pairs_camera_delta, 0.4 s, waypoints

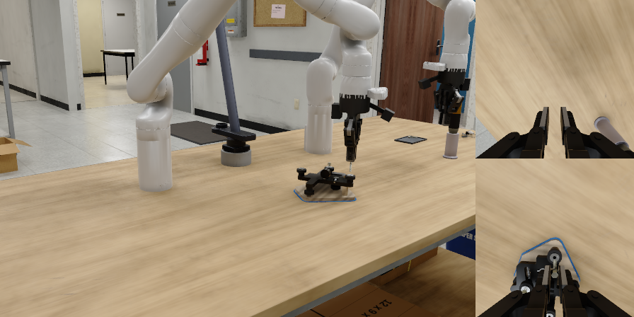R 289 -19 1224, 0 96 26, -38 24 -89, 10. L 629 -127 1462, -4 96 27, -13 -27 95, 15. Camera 1189, 0 -97 -26

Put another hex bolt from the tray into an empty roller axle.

R: position x=+1 y=+2 z=+1 rotation rx=+0.0 ry=+0.1 rz=-0.1 grip=-10 | L: position x=+6 y=+0 z=+2 rotation rx=-0.4 ry=+0.3 rz=-2.2
